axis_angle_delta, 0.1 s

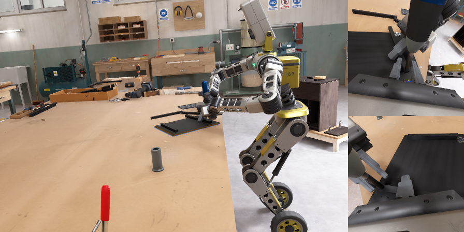R 436 131 23, 37 73 -58, 90 -44 1, 0. L 385 158 53, 25 -82 -51, -96 -29 0, 24. Base. Camera 317 1846 521, 15 -95 -26, -99 -13 -8

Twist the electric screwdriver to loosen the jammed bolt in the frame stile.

right position: -0.1 -0.3 -2.1; rotation: -0.81 0.56 -0.18 2.8
left position: 0.2 -0.1 0.1; rotation: -0.02 0.02 -1.00 17.6
base: 0.0 0.0 0.0
